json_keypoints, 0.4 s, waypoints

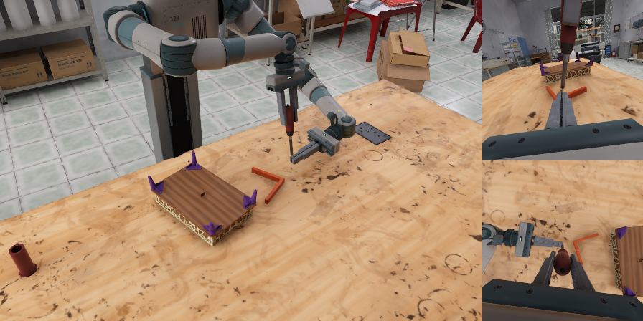R 607 119 977, 24 0 -97, 0 -100 0, 35. L 642 129 822, 1 -98 -19, -100 -1 0, 2. Base. Camera 1458 -644 1684, -66 44 -62, 55 83 0
{"right": {"points": [578.8, 119.4, 1093.7, 607.3, 146.7, 977.0, 607.1, 91.2, 977.2]}, "left": {"points": [641.8, 247.2, 845.3, 631.6, 129.3, 822.3, 653.4, 129.5, 822.3]}, "base": [0.0, 0.0, 0.000]}

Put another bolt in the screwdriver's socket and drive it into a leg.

{"right": {"points": [579.1, 119.7, 1090.5, 607.7, 129.2, 974.0, 607.6, 109.2, 974.0]}, "left": {"points": [641.7, 247.0, 845.5, 632.3, 129.2, 822.5, 652.3, 129.3, 822.5]}}
